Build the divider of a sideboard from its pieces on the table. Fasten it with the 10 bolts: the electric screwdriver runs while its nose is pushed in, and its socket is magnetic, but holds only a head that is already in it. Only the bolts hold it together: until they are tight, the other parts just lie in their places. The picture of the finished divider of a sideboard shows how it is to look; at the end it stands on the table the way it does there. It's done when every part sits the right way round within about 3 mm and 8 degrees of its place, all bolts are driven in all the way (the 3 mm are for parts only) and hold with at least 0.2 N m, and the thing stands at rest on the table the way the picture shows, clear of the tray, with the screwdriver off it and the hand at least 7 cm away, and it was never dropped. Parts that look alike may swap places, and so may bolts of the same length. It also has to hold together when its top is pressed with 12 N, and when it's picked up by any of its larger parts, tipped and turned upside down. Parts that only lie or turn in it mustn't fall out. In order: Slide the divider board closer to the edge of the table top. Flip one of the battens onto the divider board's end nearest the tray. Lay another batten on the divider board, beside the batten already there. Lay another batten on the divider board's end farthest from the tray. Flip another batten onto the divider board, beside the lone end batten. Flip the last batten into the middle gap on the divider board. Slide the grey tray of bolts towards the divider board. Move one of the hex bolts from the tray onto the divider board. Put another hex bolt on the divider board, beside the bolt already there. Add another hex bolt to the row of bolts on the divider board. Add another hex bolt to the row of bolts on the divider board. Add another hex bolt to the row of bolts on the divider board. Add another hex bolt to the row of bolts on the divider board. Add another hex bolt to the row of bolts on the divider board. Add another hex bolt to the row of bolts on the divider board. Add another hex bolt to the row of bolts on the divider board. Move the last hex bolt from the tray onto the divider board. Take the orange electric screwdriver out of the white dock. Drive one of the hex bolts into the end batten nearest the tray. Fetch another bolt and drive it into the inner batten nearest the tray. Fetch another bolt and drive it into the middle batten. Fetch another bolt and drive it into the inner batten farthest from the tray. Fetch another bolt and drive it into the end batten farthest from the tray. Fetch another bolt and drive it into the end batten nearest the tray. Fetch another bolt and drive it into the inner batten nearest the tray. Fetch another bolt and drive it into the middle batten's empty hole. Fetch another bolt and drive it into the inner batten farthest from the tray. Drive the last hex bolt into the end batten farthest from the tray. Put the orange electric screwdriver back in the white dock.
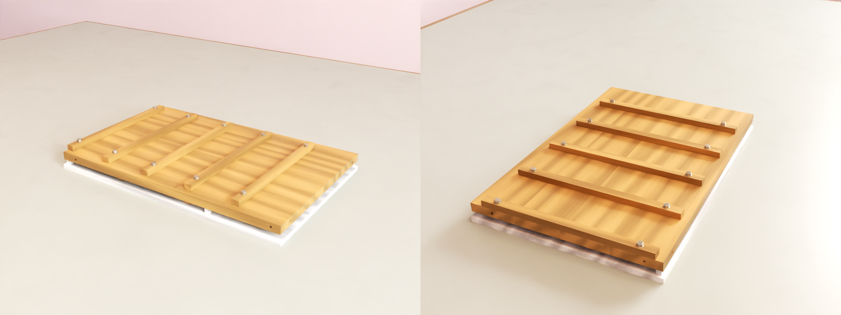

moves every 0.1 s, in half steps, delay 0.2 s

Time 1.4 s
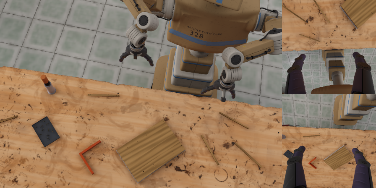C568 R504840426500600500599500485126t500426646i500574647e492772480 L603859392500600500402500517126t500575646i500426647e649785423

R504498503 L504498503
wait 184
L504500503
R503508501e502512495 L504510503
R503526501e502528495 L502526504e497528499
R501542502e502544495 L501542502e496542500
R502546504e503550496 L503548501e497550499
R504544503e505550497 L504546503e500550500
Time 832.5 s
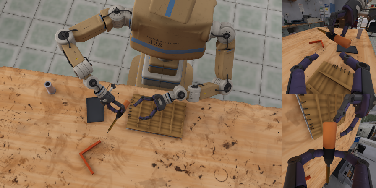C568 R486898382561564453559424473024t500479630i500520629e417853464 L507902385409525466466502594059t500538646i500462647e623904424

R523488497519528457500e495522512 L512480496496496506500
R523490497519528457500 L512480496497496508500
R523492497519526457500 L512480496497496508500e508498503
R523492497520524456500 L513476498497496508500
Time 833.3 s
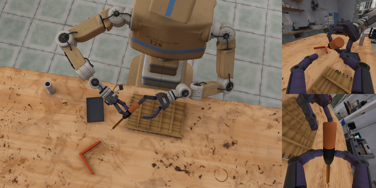C568 R496894379572536441487423437024t500479630i500520629e415864469 L511893384409514460460502592059t500538646i500462647e627906427

L504494503
hold
R502496504498500501500
hold
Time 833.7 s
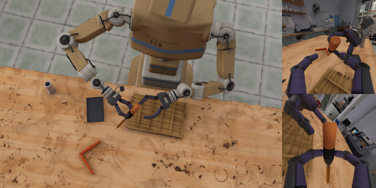C568 R498893378573528438467434432024t500479630i500520629e416868470 L513891383409511459459502591059t500538646i500462647e628906427

hold
R504496500504504494500 L504494503501498502500
R514494497512510476500 L507486501500498504500
R521492496520516459500 L511480499496498506500
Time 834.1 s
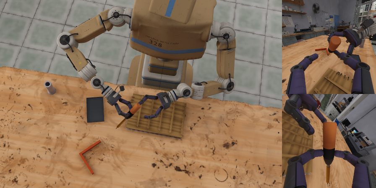C568 R498893379573528437467433433024t500479630i500520629e416868470 L513891383409511459459502591059t500538646i500462647e628906427

R522496495522516455500 L512478496496496506500
R523496497521516453500 L512476496497496508500
R523496497521516453500 L511478499497496508500
R523498497521514453500 L512480501496496506500
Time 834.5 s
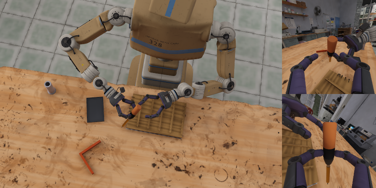C568 R502893377572517433446454429024t500479630i500520629e417874470 L514888382410507457457502590059t500538646i500462647e628907428

R521498498520512459500 L510482502496496506500
R517498498515510468500 L509486500498498505500
R511498499509506478500 L506488499
R507498501504502487500 L503492501499498503500
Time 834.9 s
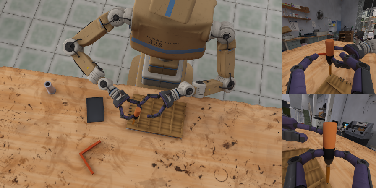C568 R506892376569504428428487431024t500479630i500520629e421883470 L516884382411502454454502589059t500538646i500462647e629908429

R504496503502502495500
hold
hold
R503498501500500500500
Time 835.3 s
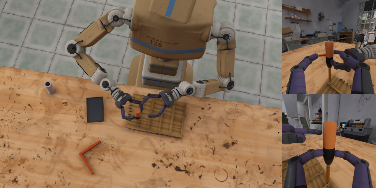C568 R507892375567500426426499433024t500479630i500520629e423886470 L516882381411500453453501589059t500538646i500462647e629908430

hold
hold
hold
hold
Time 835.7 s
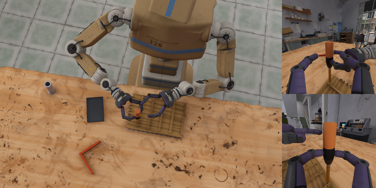C568 R507892375567500425425499433024t500479630i500520629e423886470 L516882381412500453453501588059t500538646i500462647e629908430

hold
L503496501
hold
hold
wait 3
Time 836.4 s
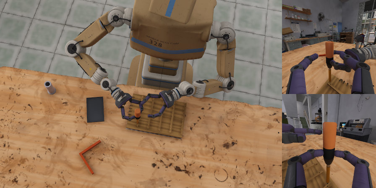C568 R507892375567500425425499433024t500479630i500520629e423886470 L517882381412500453453501588059t500538646i500462647e629908430

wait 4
Rt500514492
hold
hold
hold
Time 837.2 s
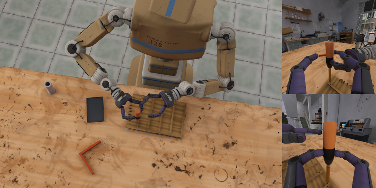C568 R507892375567500425425499433024t500479630i500520629e423886470 L517882381412500453453501588059t500538646i500462647e629908430

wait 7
Ri500481489
hold
hold
L497498499
R503498501503500501500 L491500496t500499500i500502500
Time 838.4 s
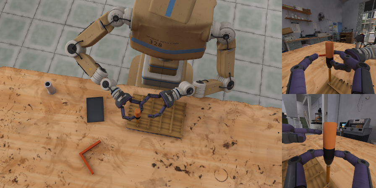C568 R507892375567500425425499433024t500480630i500520629e423886470 L517882381412500453453501588059t500538646i500462647e629908430

R504502500 L480500492t500495499i500507499
R505504502503500501500 L474500488t500491498i500512498
R504504503 L475502486t500486497i500519496
R502500504501500502500 L478504487t500502501i500497501
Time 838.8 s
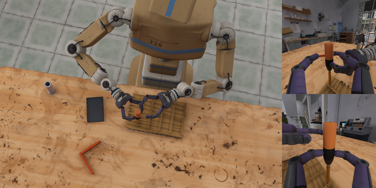C568 R508893375567501425425500433024t500480630i500520629e423886470 L513883380411500454454501589052t500535646i500466646e626908429

R502498504 L481504489
L482502491
L490500494
L497498499
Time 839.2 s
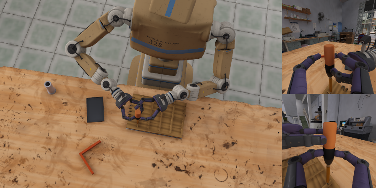C568 R508894375567502425425500433024t500480630i500520629e423886470 L508884376411500454454501589049t500534646i500468646e621908428

hold
hold
hold
hold
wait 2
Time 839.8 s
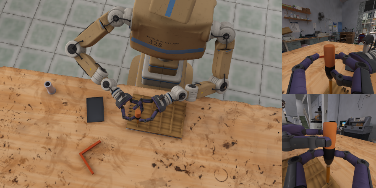C568 R508894375567502425425500433024t500480630i500520629e423886470 L507884376411500453453501589053t500535646i500465647e619907428

hold
hold
hold
hold
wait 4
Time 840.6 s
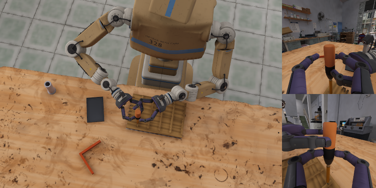C568 R508894375567502425425500433024t500480630i500520629e423886470 L507884376412500453453501588053t500535646i500465647e619907428

hold
hold
hold
hold
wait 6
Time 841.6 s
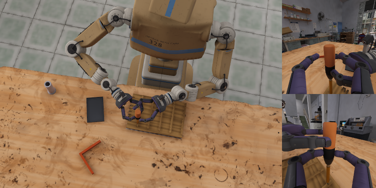C568 R508894375567502425425500433024t500480630i500520629e423886470 L507884376412500453453501588053t500535646i500465647e619907428

hold
hold
hold
hold
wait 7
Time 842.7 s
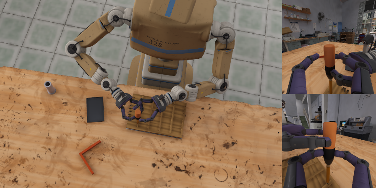C568 R508894375567502425425500433024t500480630i500520629e423886470 L507884376412500453453501588053t500535646i500465647e619907428

hold
hold
hold
hold
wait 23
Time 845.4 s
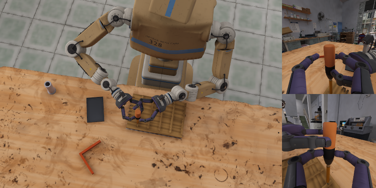C568 R508894375567502425425500433024t500480630i500520629e423886470 L507884376412500453453501588053t500535646i500465647e619907428

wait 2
R503498501
R502500499
R502500499
R503500501
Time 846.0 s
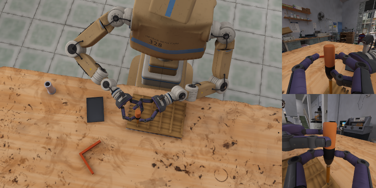C568 R508894375567502425425500433024t500480630i500520629e423886470 L507884376412500453453501588053t500535646i500465647e619907428

R503500501
hold
hold
hold
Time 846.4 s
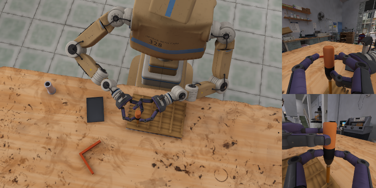C568 R508895375567502425425500433024t500480630i500520629e424887470 L507884376412500453453501588053t500535646i500465647e619907428

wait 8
R501498502t500514491
R501500502
hold
hold
hold
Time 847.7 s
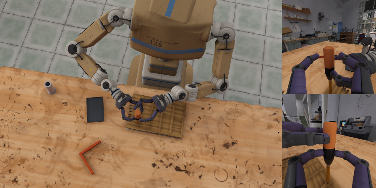C568 R508896375567502425425500433024t500480630i500520629e424887470 L507884376412500453453501588053t500535646i500465647e619907428

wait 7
Lt500498500i500502500
L501500502t500495499i500508499
R503498501 L501504502t500489498i500515497
R503500501 L501510502t500482495i500526493
R503502501 L503510501t500502501i500497501
L501506502t500507502
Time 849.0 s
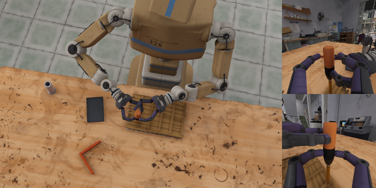C568 R508896375567502425425500433024t500480630i500520629e424887470 L506885376412500453453501588041t500530646i500472646e619908428

L499504503t500510503i500487503
Lt500504501i500493501
Lt500501500i500498500
Rt500513492
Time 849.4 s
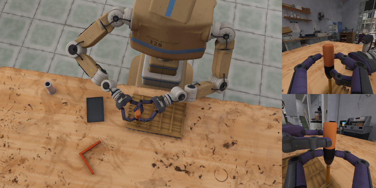C568 R508897375567502425425500433024t500480630i500520629e424887470 L506887376412500453453501588043t500531646i500471647e619908429

hold
Li500501500
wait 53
Ri500480488
hold
hold
hold
hold
hold
hold
hold
hold
hold
hold
hold
hold
hold
hold
Lt500496499i500505499
L503498501t500489497i500516496
L504498500t500483495i500524492
Lt500477492i500532487
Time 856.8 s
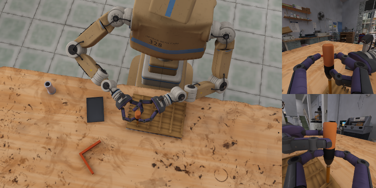C568 R508897375567502425425500433024t500480630i500520629e424887470 L506887376412500453453501588042t500530646i500471646e619908429

Lt500481493i500527488
Lt500480493i500528488
hold
Li500529487
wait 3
Lt500480492
hold
hold
R503498501t500516491i500477485 Lt500477490i500534483
R502498499 L504498503t500476489i500536481
R500500500i500476485 L503500501t500475489i500537481
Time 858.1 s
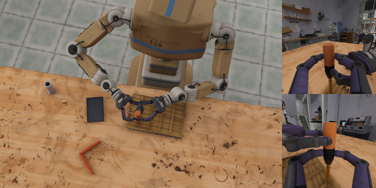C568 R508897375567502425425500433024t500480630i500520629e424887470 L506887375411500453453501589023t500520644i500480645e619908429

R501500502t500516490e500494496 L503500501i500537480
R501500502
R501500502 L505498502
hold
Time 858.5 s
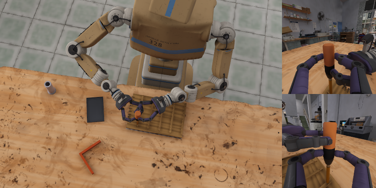C568 R508897375567502425425500433024t500480630i500520629e424887469 L506888375411500454454501589023t500520644i500481645e619908429

R502500504 L503498501
hold
R500502504
hold
R502502504i500476484 Lt500474488
L503498501i500536481
R501502502
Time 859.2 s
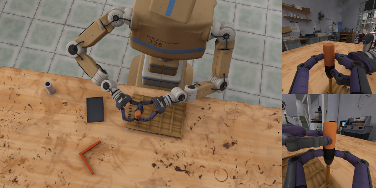C568 R508897375567502425425500433024t500480630i500520630e424887469 L506888375411500454454501589023t500521645i500481645e619908429

L503500501
L503498501
hold
hold
L504498503
R502502504
hold
R501502502
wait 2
R500504500 L503500501
hold
R499504503 L502500504
